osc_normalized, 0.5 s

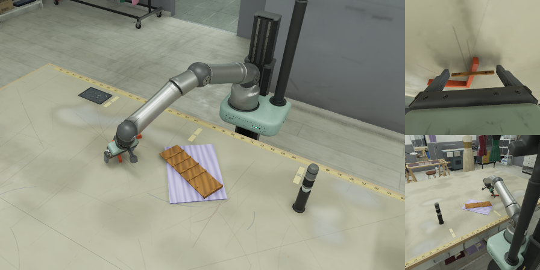R 663 -307 26, -19 -43 -88, 92 -38 -1, 110. Base. Camera 1443 446 1030, -69 -33 -65, -47 88 5

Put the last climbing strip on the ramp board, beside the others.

[-0.018, -0.037, 0.009, 0.493, -0.208, 0.000, -1.00, 0.000, 0.000, 0.000]
